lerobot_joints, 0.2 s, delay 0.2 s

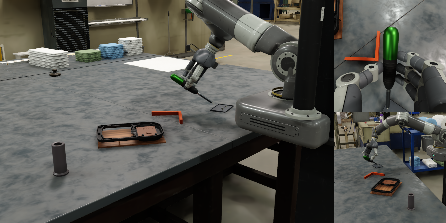R joints -10 61 -63 91 57 101 -63, 683 -178 130, 35 43 -83, 74 -67 -4, 24, tips 0 -26 175, 30 21 178, 0 22 178, -30 22 178. Torso joints 706. Base. Camera -533 1065 542, 70 -64 -30, -68 -73 -1
{"j1.pos": -10.1, "j2.pos": 61.2, "j3.pos": -62.8, "j4.pos": 90.6, "j5.pos": 56.9, "j6.pos": 101.4, "j7.pos": -62.8, "grip.pos": 16, "thumb_x.pos": 0.0, "thumb_y.pos": -25.7, "thumb_z.pos": 175.3, "index_x.pos": 30.3, "index_y.pos": 21.4, "index_z.pos": 177.8, "middle_x.pos": 0.0, "middle_y.pos": 21.5, "middle_z.pos": 177.7, "ring_x.pos": -30.3, "ring_y.pos": 21.9, "ring_z.pos": 177.7, "t1.pos": 706.0, "forward.pos": 0.0, "left.pos": 0.0, "turn_left.pos": 0.0}

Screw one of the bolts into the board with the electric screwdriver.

{"j1.pos": -8.7, "j2.pos": 65.6, "j3.pos": -63.8, "j4.pos": 87.4, "j5.pos": 57.8, "j6.pos": 98.9, "j7.pos": -62.3, "grip.pos": 6, "thumb_x.pos": 0.0, "thumb_y.pos": -3.8, "thumb_z.pos": 167.2, "index_x.pos": 30.3, "index_y.pos": 10.8, "index_z.pos": 174.5, "middle_x.pos": 0.0, "middle_y.pos": 8.5, "middle_z.pos": 172.9, "ring_x.pos": -30.3, "ring_y.pos": 9.2, "ring_z.pos": 173.5, "t1.pos": 704.6, "forward.pos": 0.1, "left.pos": 0.0, "turn_left.pos": 0.0}
